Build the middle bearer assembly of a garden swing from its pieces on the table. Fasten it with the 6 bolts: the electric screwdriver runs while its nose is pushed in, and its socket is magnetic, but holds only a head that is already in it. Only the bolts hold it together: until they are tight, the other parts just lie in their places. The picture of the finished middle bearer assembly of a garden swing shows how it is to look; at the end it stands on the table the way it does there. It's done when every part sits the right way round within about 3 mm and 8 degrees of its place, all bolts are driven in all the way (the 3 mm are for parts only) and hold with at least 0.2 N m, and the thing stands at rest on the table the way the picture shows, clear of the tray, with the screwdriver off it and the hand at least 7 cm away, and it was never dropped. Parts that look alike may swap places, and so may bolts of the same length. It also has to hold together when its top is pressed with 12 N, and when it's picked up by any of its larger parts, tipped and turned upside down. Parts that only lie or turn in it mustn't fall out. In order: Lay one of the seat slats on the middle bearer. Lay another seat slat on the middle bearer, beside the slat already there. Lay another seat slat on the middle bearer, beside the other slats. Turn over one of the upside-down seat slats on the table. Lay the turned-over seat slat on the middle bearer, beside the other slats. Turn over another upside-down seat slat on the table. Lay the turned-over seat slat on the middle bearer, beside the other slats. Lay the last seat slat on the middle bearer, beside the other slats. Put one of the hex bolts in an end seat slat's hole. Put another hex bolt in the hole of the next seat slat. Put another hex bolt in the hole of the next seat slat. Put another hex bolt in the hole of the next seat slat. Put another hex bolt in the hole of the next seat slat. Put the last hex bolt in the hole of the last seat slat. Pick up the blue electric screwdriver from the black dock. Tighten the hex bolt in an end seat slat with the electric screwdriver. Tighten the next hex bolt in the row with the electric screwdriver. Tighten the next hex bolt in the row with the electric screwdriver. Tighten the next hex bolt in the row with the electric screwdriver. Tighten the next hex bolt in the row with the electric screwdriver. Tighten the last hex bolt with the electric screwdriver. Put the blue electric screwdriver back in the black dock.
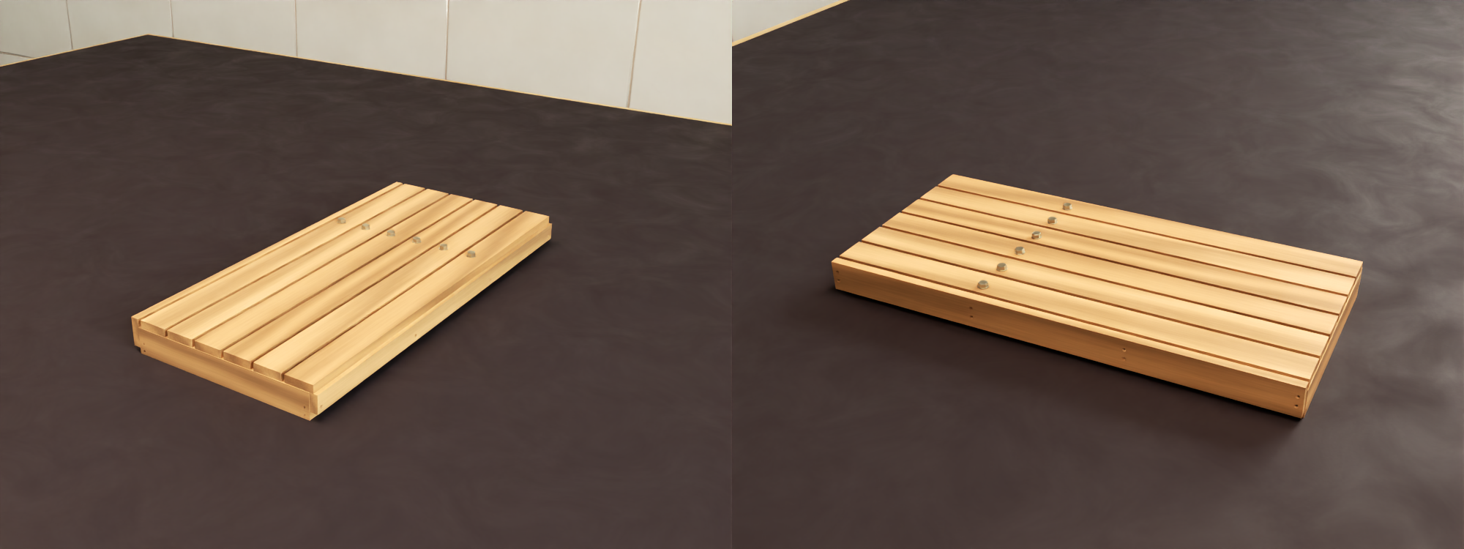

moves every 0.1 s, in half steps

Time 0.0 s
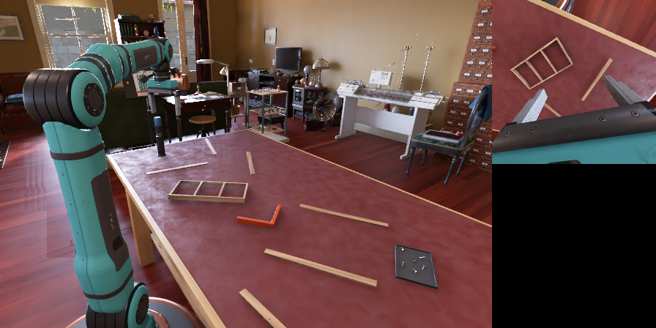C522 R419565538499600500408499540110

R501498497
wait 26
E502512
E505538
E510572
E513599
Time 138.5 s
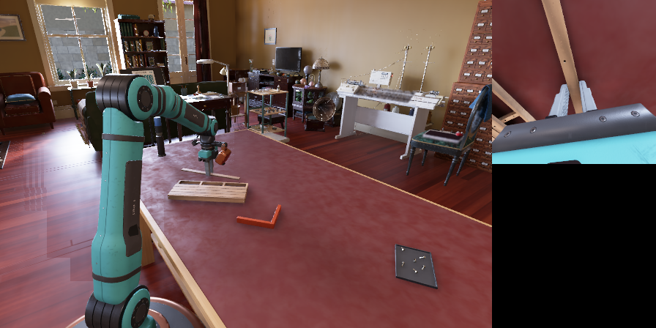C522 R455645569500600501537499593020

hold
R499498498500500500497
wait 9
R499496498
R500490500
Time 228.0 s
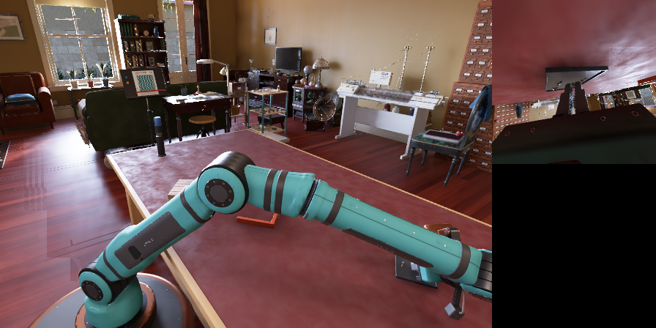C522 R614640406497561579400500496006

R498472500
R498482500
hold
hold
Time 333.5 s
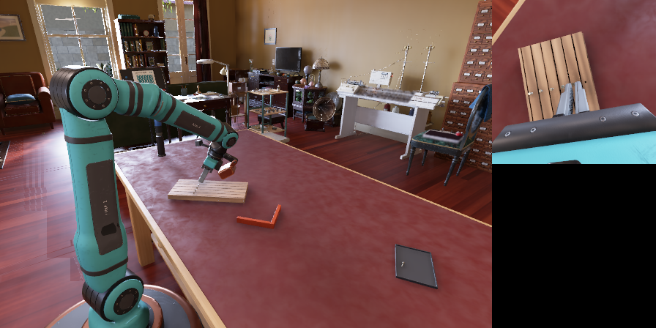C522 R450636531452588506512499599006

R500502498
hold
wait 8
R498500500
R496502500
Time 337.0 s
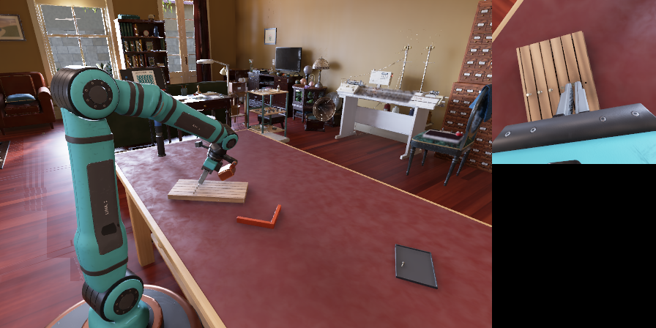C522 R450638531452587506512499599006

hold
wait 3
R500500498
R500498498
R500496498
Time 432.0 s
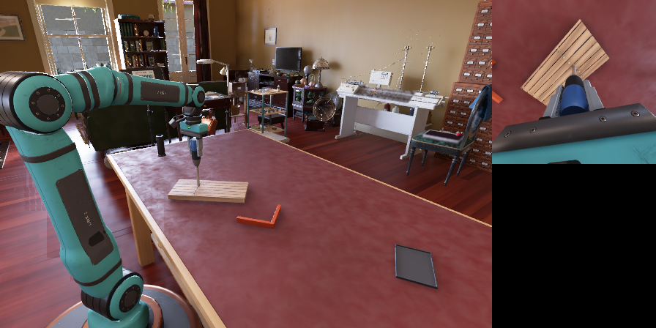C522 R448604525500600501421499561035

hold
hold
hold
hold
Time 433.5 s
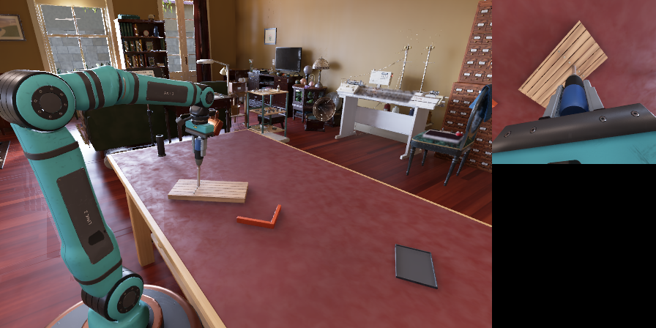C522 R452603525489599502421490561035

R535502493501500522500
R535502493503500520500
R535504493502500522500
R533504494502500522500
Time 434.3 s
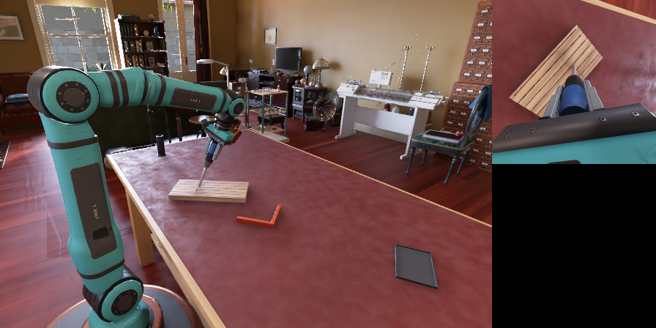C522 R463606523460592505428465560035

R520506496503500516500
R513504497502500512500
R506496498
R496488498500500497500
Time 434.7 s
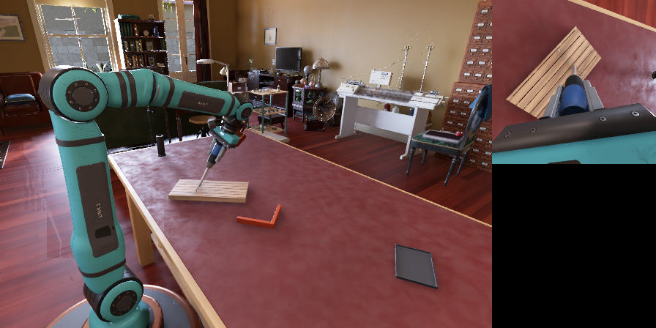C522 R466607523454588506430460559035

R482478500498500486500
R462468498496500474500
R448464500495500463500
R439466499496500457500
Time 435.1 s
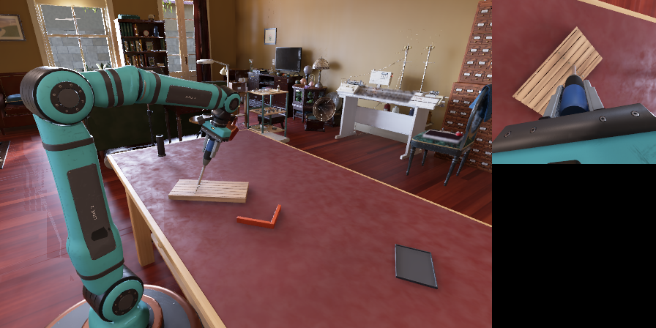C522 R461603523466594504426470560035

R439474498496500454500
R443484496496500457500
R452490497497500464500
R463496498498500471500
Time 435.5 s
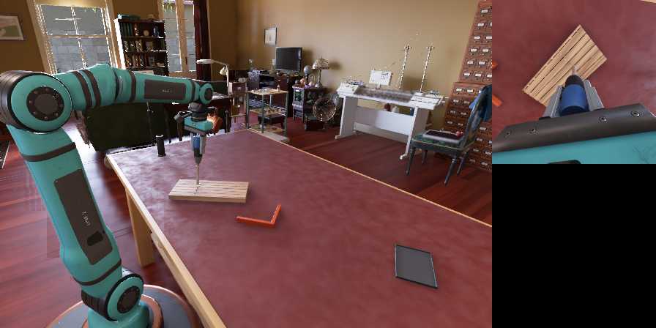C522 R450600523493600501421494561035

R476498498498500481500
R487498500
R494496499500500497500
hold
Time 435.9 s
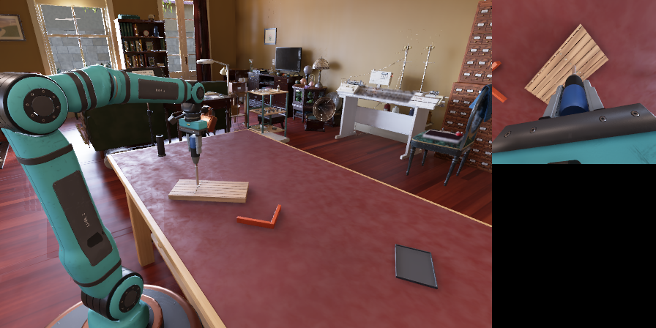C522 R448600523500600501421499561035

R499496498
hold
hold
hold
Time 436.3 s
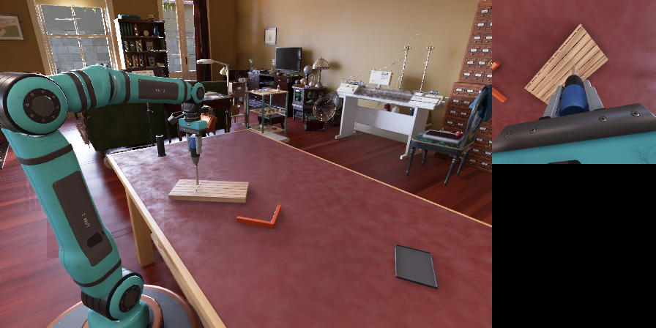C522 R448600523499600501420499561035

hold
hold
hold
hold
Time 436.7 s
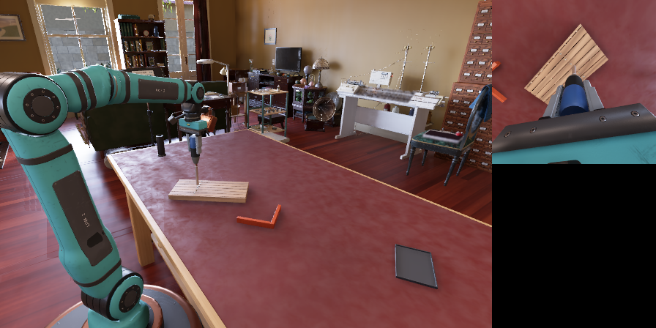C522 R448600523499600501420499561035

R500496497
R500496493
R500496487
R501496484
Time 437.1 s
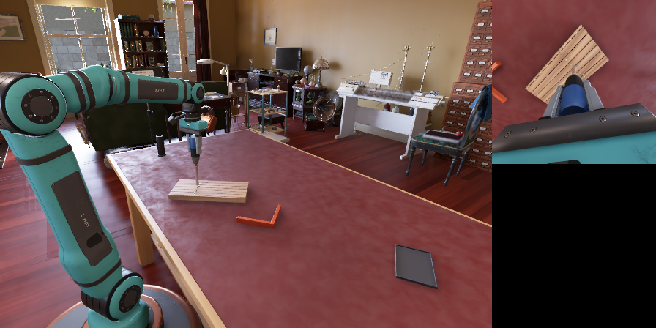C522 R448600522499600501420499561035

R501496484
R502496486
R500498487
R500498490
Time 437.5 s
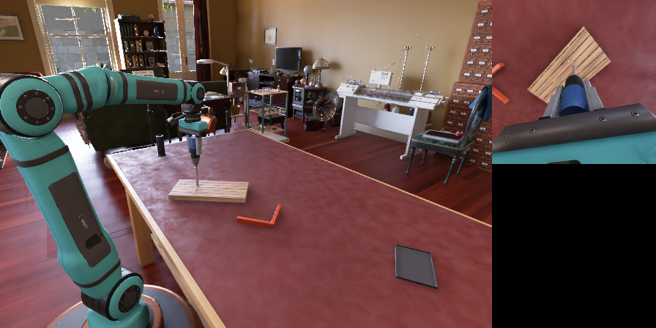C522 R448600520499600501421499561035

R498500491
R499502496
hold
R499502498
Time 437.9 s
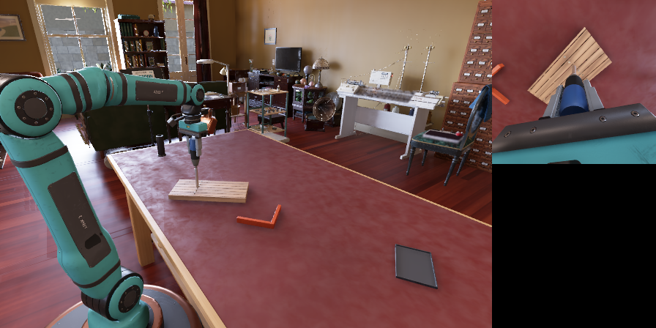C522 R448601519499600501420499561035

R499502498
R499502498
R499504498
hold
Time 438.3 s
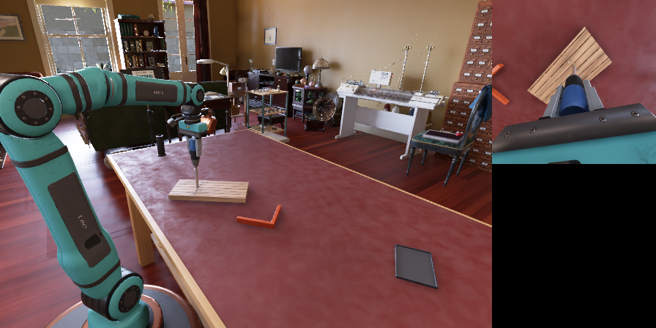C522 R448602519499600501420499561035

R499504498
R499502498
R499504498
hold
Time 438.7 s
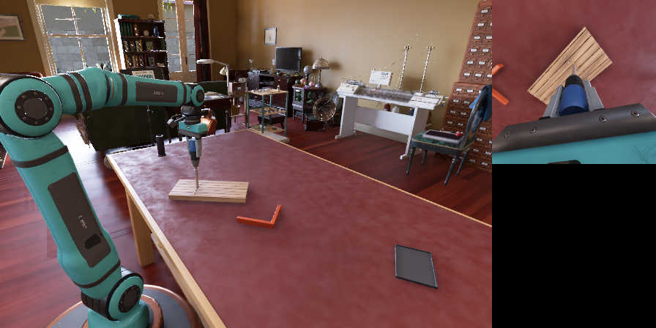C522 R448602519500600501421499561035

R499504498
R499506498
hold
hold
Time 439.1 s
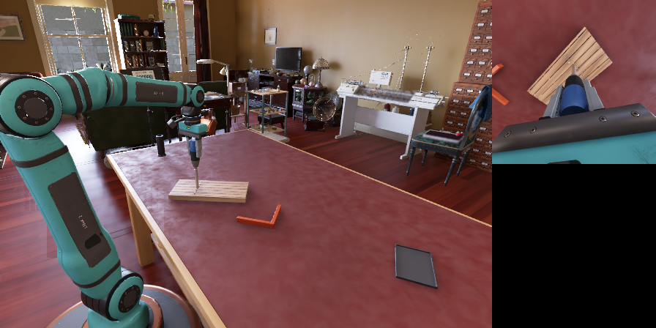C522 R448603519500600501420499561035

hold
R500504497
R500506497
hold
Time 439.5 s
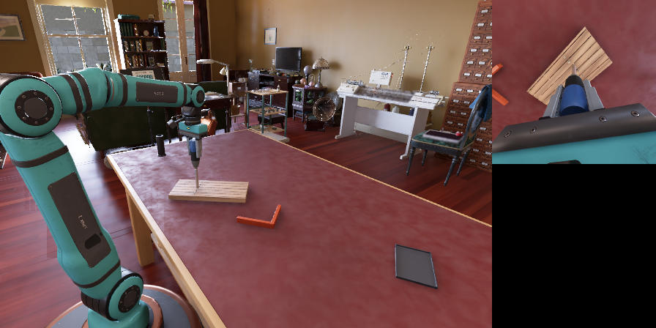C522 R448603519499600501420499561035

R499506498
hold
R499506498
hold
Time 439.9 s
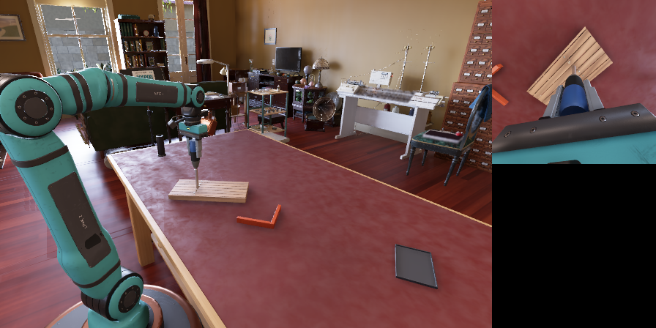C522 R448603519499600501420499561035

R499506498
hold
R499506498
hold
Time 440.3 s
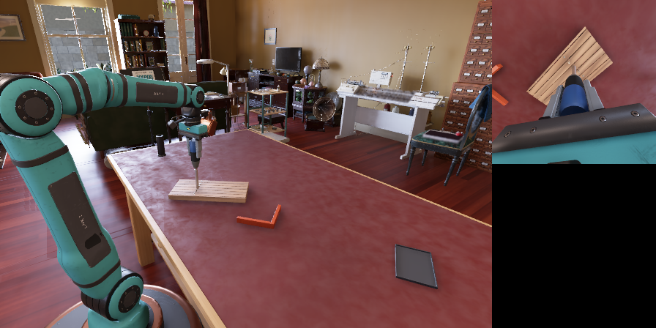C522 R448603519499600501420499561035

R500506497
R500506497
R500508497
hold
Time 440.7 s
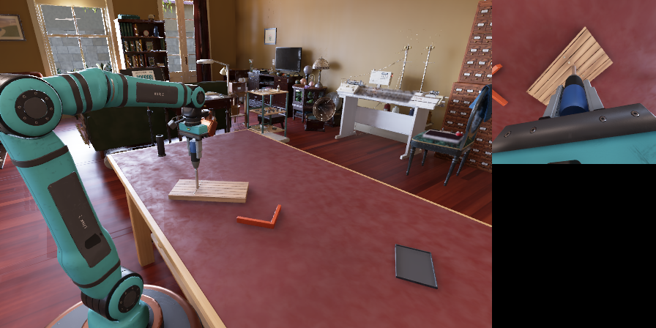C522 R448604519499600501420499561035

hold
R499508498
hold
hold
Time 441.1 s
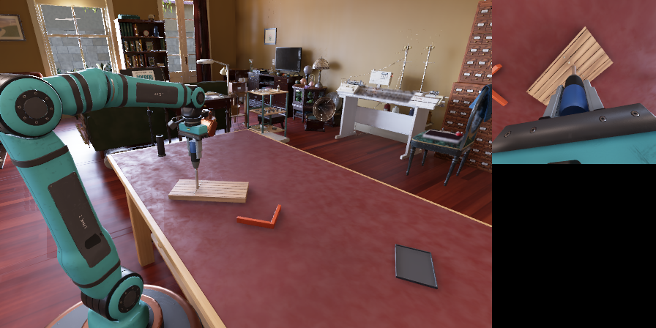C522 R448604519499600501420499561035

hold
hold
hold
hold
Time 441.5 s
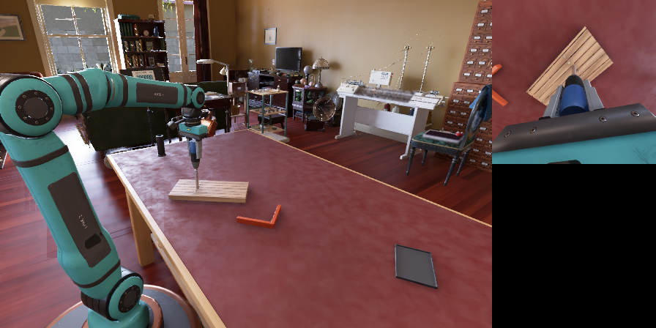C522 R448604519499600501420499561035

hold
hold
hold
hold
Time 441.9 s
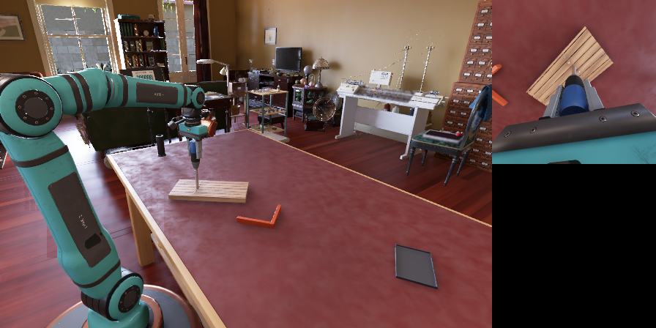C522 R448604519499600501420499561035

hold
hold
hold
hold
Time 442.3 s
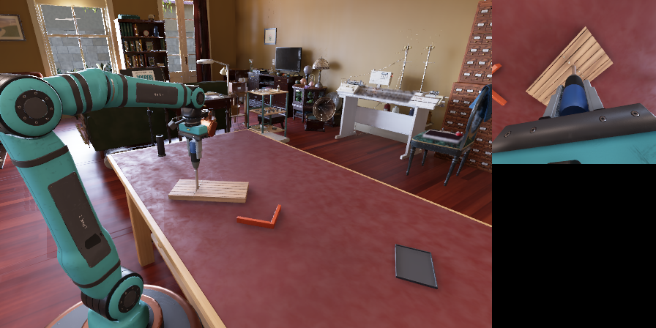C522 R448604519499600501420499560035

hold
hold
hold
hold
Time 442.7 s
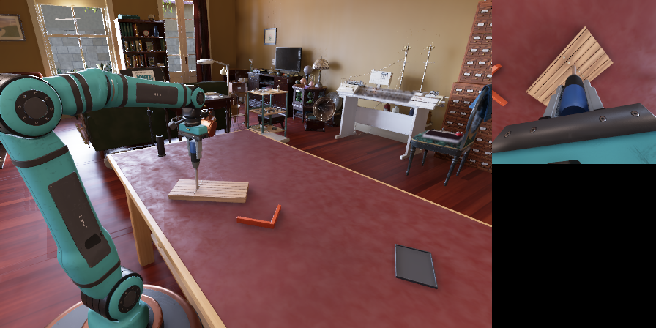C522 R448604519499600501420499561035

hold
hold
hold
hold
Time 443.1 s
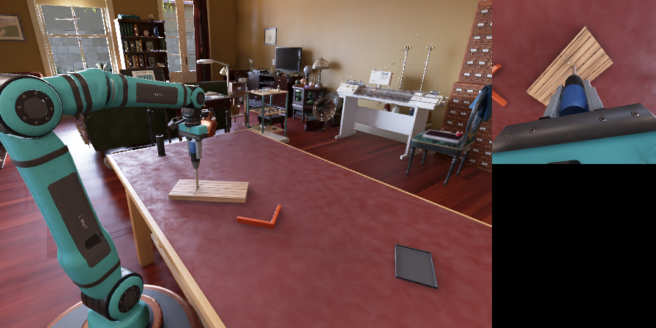C522 R448604519499600501420499561035

hold
hold
hold
hold
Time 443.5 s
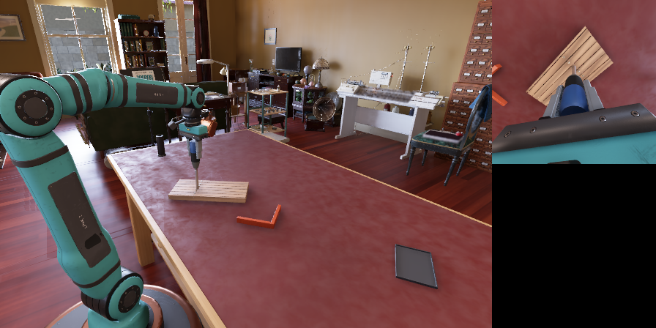C522 R448604519499600501420499561035

hold
R499502498
R498498497
R500494497
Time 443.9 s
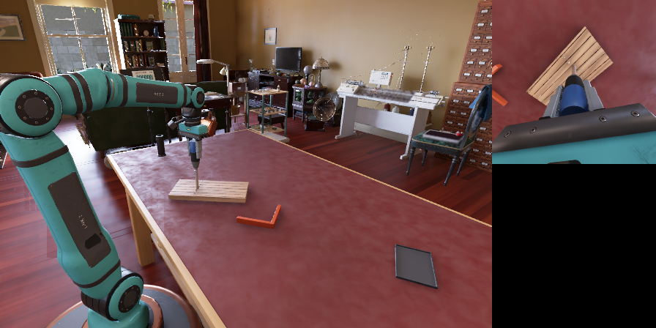C522 R448604519499600501420499561035

R505494496500500503500
R512496496500500507500
R521498494501500512500
R526500495502500516500
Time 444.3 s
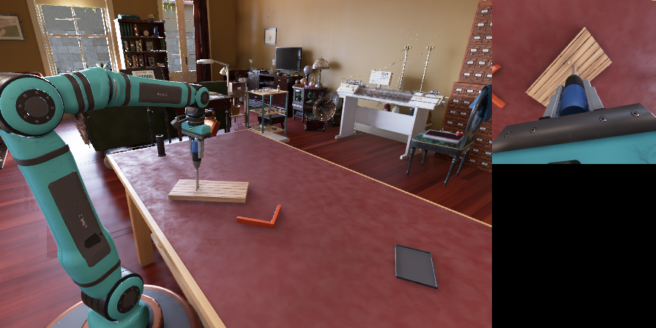C522 R450603519495600502421495560035

R532500493502500519500
R535502493500500520500
R535504493501500522500
R534504494501500522500
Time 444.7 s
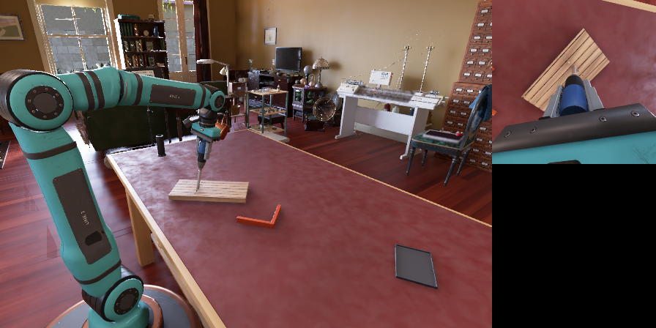C522 R456604518478598503423481560035

R535506496502500522500
R535506496503500520500
R533508494503500520500
R531508494503500520500
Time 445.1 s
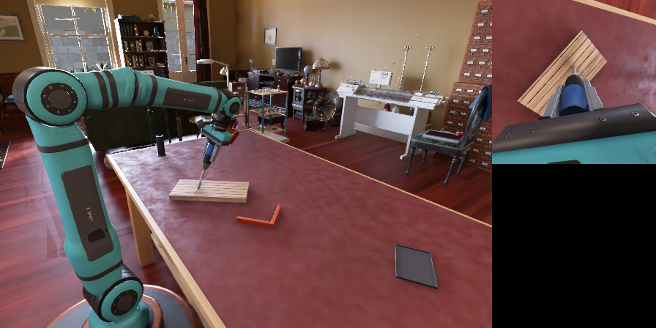C522 R462605518463593505426468560035

R525508496502500519500
R520506496500500516500
R514504499500500513500
R506498498
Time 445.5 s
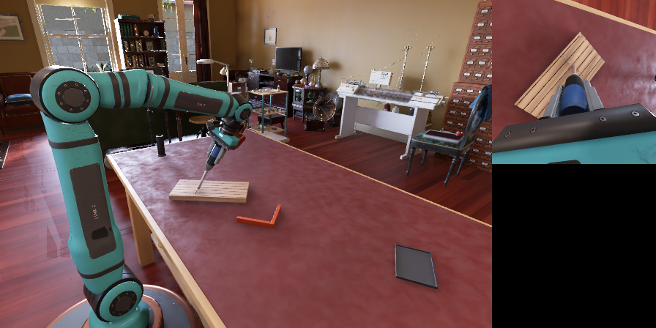C522 R465607517454588506430460559035

R496488498500500497500
R483478499500500487500
R467466499498500473500
R452462499496500464500
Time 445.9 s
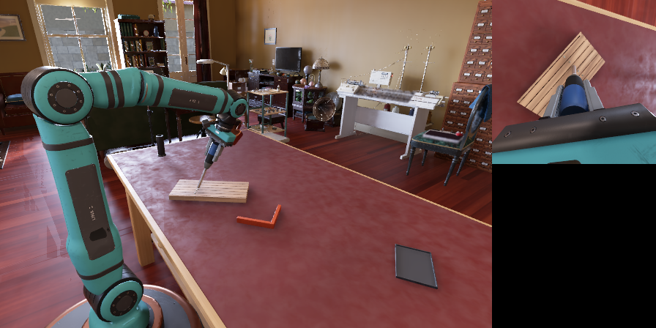C522 R463604517459591505428465560035

R441466497496500457500
R439474498496500457500
R442484498496500457500
R449490496498500461500
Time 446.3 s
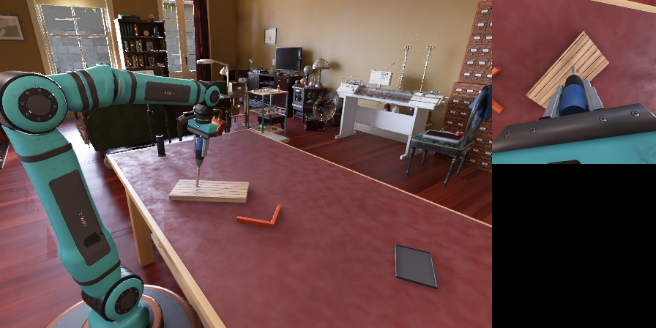C522 R453600517485599502421486560035

R460494498497500470500
R472496499500500480500
R486498501500500490500
hold
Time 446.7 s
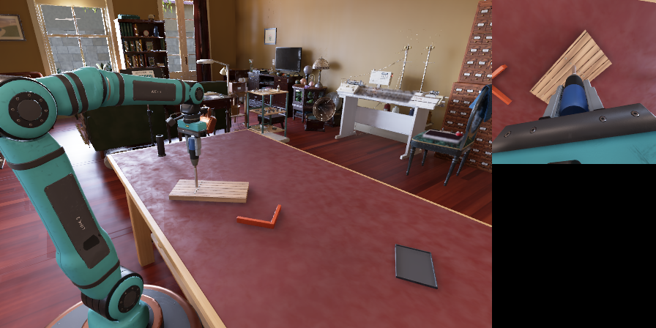C522 R448600517499600501420499560035

hold
hold
hold
hold
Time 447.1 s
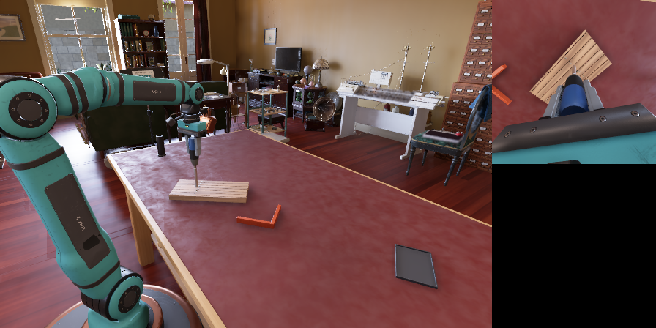C522 R448600517500600501420499560035

hold
hold
hold
hold
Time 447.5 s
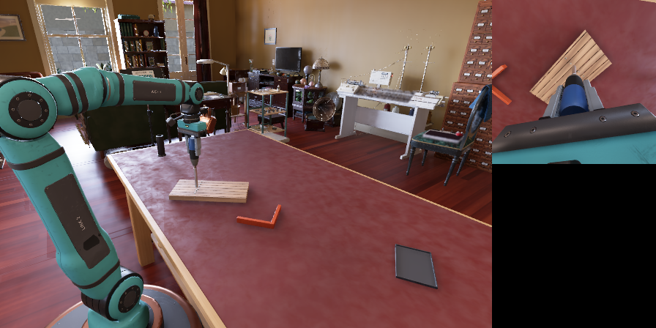C522 R448600517500600501420499560035

hold
hold
R500496493
R499498488
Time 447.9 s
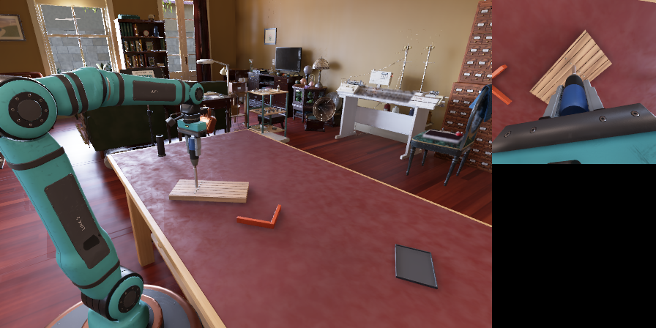C522 R448600517500600501420499560035

R498498484
R498496484
R498496484
R499496486
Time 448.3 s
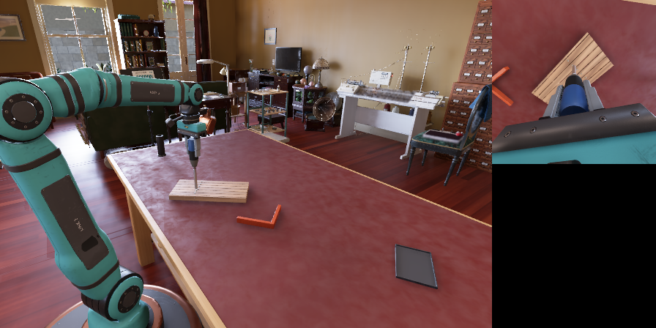C522 R448600515500600501420499560035

R499500488
R500502493
R499504496
R500502497
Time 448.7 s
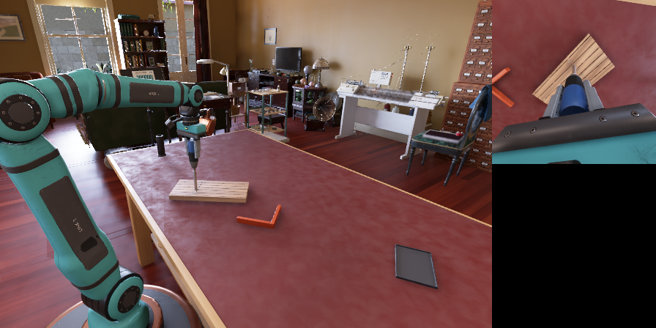C522 R448601513499600501420499560035

R500502497
R500502497
R500504500
R500506500
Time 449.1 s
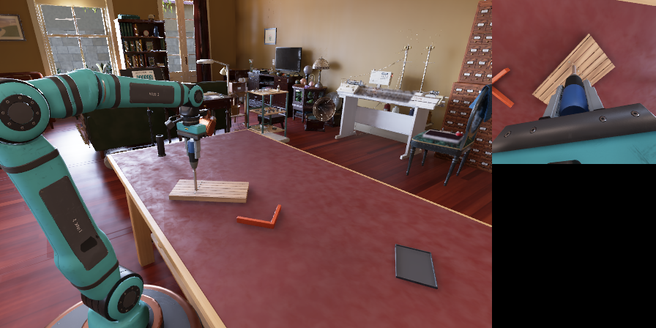C522 R448601513499600501420499560035

hold
R500506497
hold
R498506497
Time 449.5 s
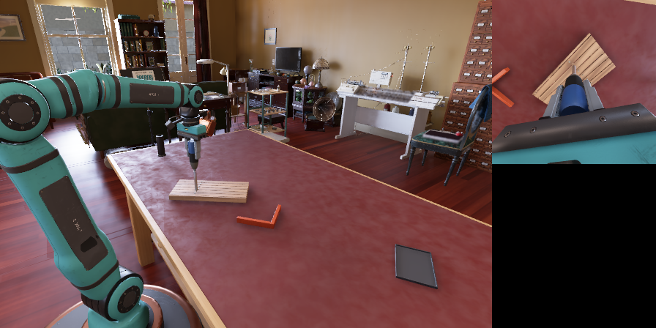C522 R448602513500600501420499560035

hold
R497504500
R499504498
R500506500
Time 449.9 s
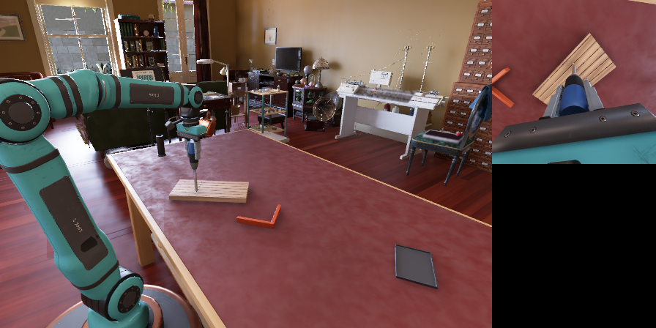C522 R448602513500600501420499560035

hold
R499506498
R499506498500500500500
hold
